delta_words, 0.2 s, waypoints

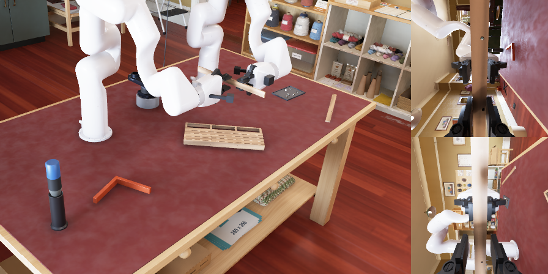R 118 657 1514, 65 0 76, 0 100 0, 34. L 189 657 1525, -66 0 -75, 0 100 0, 20. Camera 915, 4 51 86, 100 -8 0

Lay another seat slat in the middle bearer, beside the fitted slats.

R right 5 down 1 away 6 tipaway 0 L right 0 close 5
